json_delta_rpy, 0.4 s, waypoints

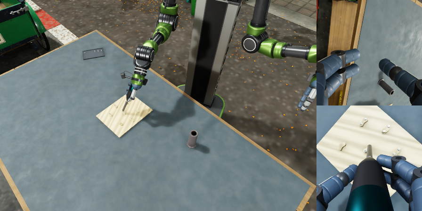R 583 -215 129, 28 -32 -91, -85 -51 -8, 22, tips 0 -22 145, 12 18 146, -12 17 146. L 400 542 257, 54 -8 -84, 82 -15 55, 26, tips 0 22 146, 12 -21 147, -12 -21 147. Base. Camera 1194 251 992, -56 -28 -78, -44 90 0

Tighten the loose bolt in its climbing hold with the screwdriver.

{"right": {"position": {"x": 34.6, "y": -21.9, "z": 10.8}, "rotation": {"roll": 18.2, "pitch": 15.1, "yaw": 2.5}, "grip": 0.06, "thumb": {"thumb_x": 0.0, "thumb_y": 22.0, "thumb_z": -10.0}, "index": {"index_x": 0.0, "index_y": -17.4, "index_z": -7.3}, "middle": {"middle_x": 0.0, "middle_y": -16.7, "middle_z": -6.1}}, "left": {"position": {"x": 0.6, "y": 0.0, "z": -0.6}, "grip": 0.21, "thumb": {"thumb_x": 0.0, "thumb_y": 0.1, "thumb_z": 0.0}, "index": {"index_x": 0.0, "index_y": 0.7, "index_z": -0.1}, "middle": {"middle_x": 0.0, "middle_y": 0.0, "middle_z": -0.1}}, "base": {"forward": -0.1, "left": -0.1, "turn_left": 0.0}}
